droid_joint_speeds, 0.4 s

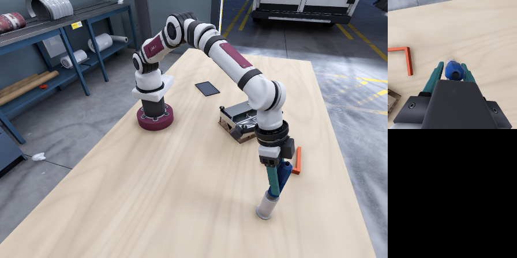R joints 34 51 59 -8 59 -37, 521 -317 160, 35 -10 -93, -28 -96 0, 44. Camera 400 -648 591, -23 71 -66, 95 30 0

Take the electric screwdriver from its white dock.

[0.00, 0.01, -0.01, 0.00, 0.00, 0.00, 0.45]
